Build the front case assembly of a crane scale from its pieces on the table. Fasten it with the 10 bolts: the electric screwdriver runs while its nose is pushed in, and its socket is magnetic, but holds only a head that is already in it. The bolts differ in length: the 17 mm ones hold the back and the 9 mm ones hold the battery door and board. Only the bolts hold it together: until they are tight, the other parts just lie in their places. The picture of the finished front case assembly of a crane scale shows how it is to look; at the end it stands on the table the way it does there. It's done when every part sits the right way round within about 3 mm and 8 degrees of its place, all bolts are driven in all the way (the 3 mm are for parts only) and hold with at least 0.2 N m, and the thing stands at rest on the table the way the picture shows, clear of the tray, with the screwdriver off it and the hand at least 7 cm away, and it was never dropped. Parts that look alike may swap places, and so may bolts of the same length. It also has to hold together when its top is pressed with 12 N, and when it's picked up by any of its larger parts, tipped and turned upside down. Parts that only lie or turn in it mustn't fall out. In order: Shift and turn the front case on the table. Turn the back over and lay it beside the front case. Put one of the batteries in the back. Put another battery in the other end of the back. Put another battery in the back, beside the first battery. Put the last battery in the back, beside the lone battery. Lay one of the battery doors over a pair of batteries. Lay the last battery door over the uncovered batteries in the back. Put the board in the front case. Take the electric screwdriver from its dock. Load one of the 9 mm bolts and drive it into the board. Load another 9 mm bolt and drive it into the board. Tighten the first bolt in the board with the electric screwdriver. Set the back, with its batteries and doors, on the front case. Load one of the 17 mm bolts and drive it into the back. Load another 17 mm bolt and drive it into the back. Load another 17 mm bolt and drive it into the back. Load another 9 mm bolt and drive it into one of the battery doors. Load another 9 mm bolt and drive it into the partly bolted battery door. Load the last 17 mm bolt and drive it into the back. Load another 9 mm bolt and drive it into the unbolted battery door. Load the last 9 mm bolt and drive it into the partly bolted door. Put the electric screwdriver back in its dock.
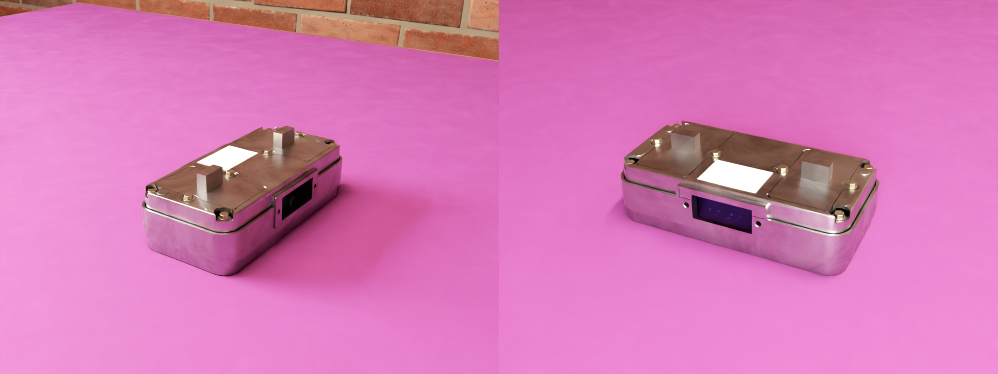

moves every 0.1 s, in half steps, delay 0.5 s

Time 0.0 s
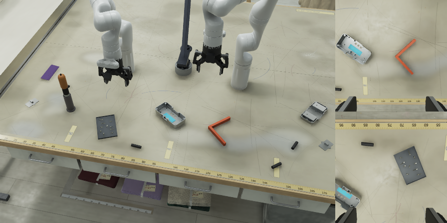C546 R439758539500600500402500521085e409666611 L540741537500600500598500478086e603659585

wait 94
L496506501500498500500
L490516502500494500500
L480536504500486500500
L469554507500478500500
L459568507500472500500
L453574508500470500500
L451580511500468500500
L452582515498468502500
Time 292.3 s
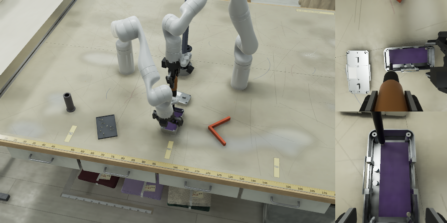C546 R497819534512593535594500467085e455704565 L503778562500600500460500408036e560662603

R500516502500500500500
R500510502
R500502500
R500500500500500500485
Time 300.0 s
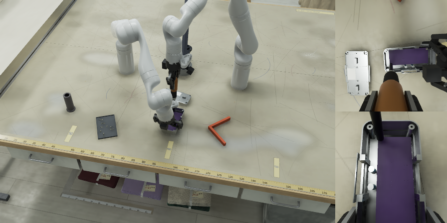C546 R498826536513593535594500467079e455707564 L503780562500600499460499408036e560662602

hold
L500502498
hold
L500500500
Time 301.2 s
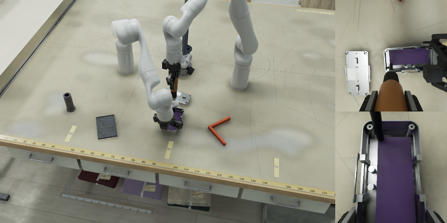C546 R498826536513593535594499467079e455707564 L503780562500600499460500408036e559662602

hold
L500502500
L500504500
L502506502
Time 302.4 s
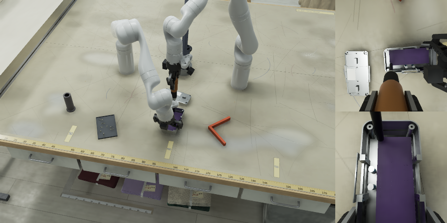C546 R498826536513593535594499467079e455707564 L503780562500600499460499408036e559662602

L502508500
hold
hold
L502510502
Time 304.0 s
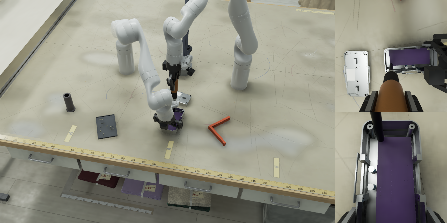C546 R498826536513593535594499467079e455707564 L503781562500600500460499408036e559662602

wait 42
L502504502
L500496500
L498488498
L498482498
L500466498
L500452498
R497512505 L510448492
R499504504 L530446477
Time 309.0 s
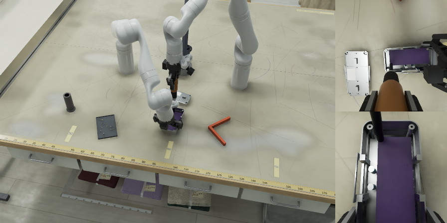C546 R498826536513593535594499467079e455707564 L503780562500600500460500408036e559662602

R500500502502500500514 L549452454
L562468437
R499496496500500500500 L571482429
R496486493 L572484427
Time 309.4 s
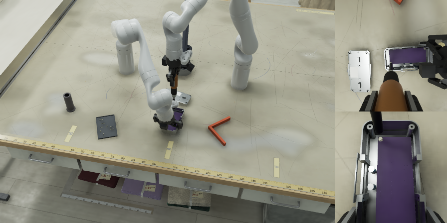C546 R498826536513593535594499467079e455707564 L503773562500600500460500408036e561661603

R495472485 L572484429
R491460477 L572482427
R495458489498492498500 L572482429
R505462515490476494500 L569484432
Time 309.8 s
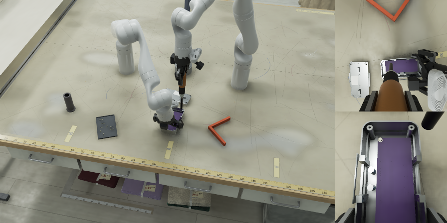C546 R498826536513593536594500467085e455707563 L515765552500600500460500408036e568659603

R520472547484458491500e494444536 L564486437
R529482567479446488500 L557486443
R532490581479440488500 L545488453
R531490585477438489500 L530492471
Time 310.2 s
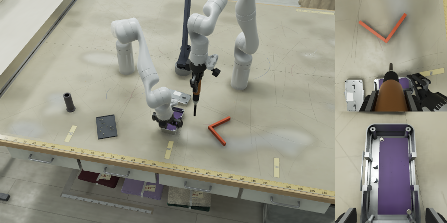C546 R496819532513593535594499467085e454706564 L530762537500600500460500408036e572658599

R533488587477436491500 L515494486
R533486585478436494500
R533486585481436496500 L502498498
R533488587481436496500
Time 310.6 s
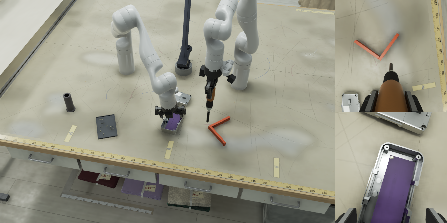C546 R501814545509596526599489506085e453692574 L545759523500600500460500408036e574659593

R533490587481436498500
R535490586482436502500
R528502574486444503500
R523522556490458502500
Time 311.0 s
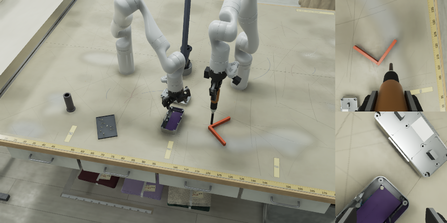C546 R508812562505599515587488548085e455683583 L547758521500600500460500408036e574660592

R512532534494474501500
R506530517
R500520502498498500500
hold
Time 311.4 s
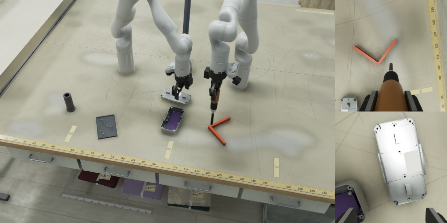C546 R515810580501600504555496584085e461675595 L547759521500600500460500408036e574660592

hold
hold
hold
hold
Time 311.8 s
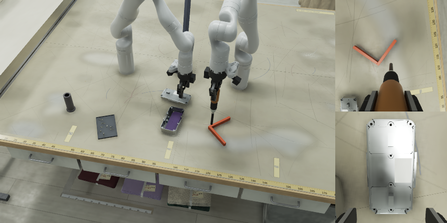C546 R517816586500600500541500591085e467676598 L547759521500600500460500408036e574660592

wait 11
R498506500
R498512500
R498522500
R500530498
R498534500
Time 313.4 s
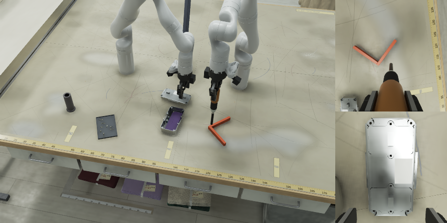C546 R517817586500600499540501591085e468676597 L547759521500600500460500408036e574660592

R498530502
R500524502
R500518500
R500510500
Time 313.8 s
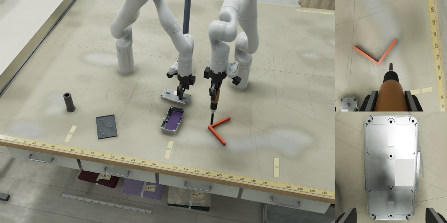C546 R517820586500600499540501591085e469677596 L547759521500600500460500408036e574660592

hold
hold
R502500500500500500475
hold
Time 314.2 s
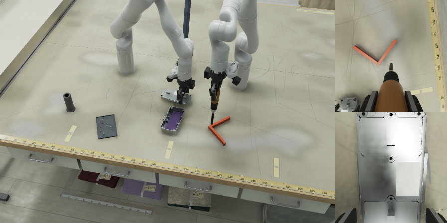C546 R516826586500600499540501591085e474681594 L547759521500600500460500408036e574660592

hold
hold
R498500500500500500500
hold
hold
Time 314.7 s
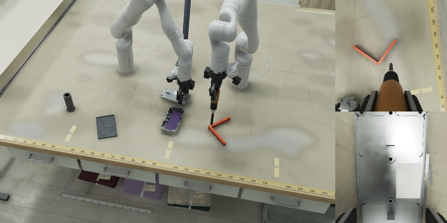C546 R516827586500600499540501591085e474681594 L547759521500600500460500408036e574660592

hold
hold
hold
hold
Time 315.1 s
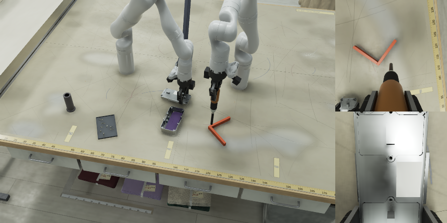C546 R517827586500600500540500592074e474681594 L547759521500600500460500408036e574660592

hold
hold
hold
hold
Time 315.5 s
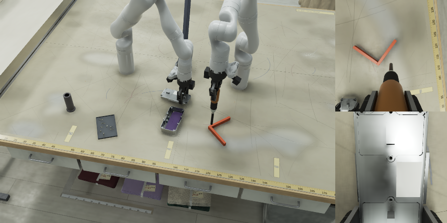C546 R516827586500600499540500592074e474681594 L547759521500600500460500408036e574660592

hold
hold
hold
hold
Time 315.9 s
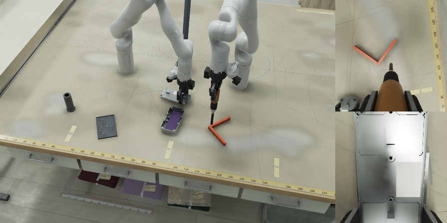C546 R516827586500600500540500591074e474681594 L547759521500600500460500408036e574660592

hold
R502498500
R500488500
R500474500500502500500
R499454494500504500500
R496444482502512502500
R491444459502532500500
R482452438500552500500
R477464425500562502500
R479472421500566502500
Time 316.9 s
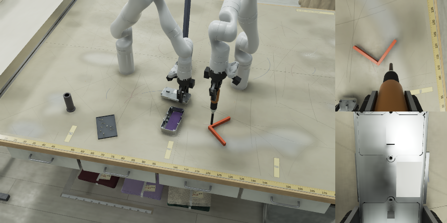C546 R516823586500600499541500591074e472680595 L547759521500600500460500408036e574660592

R476478419500568502500
R474478420500566500500
R468480421500566500500
R464486422500566500500
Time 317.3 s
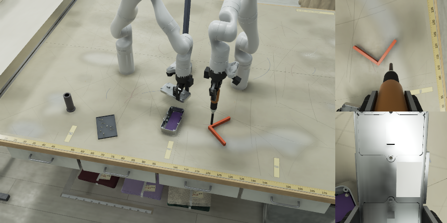C546 R513812574501600499569500572074e464675597 L547759521500600500460500408036e574660592

R463490422500566500500
R463498424500566500500
R464506428500560500500
R468518439500550502500
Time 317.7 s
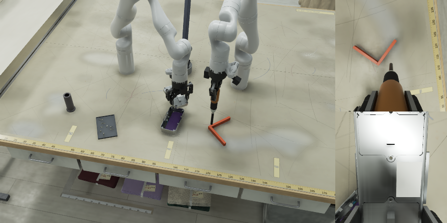C546 R508807557500600500596500529074e462675595 L547758521500600500460500408036e574660592

R482530463500530502500
R493536485500512500500e503522475
R499532496
R500520498
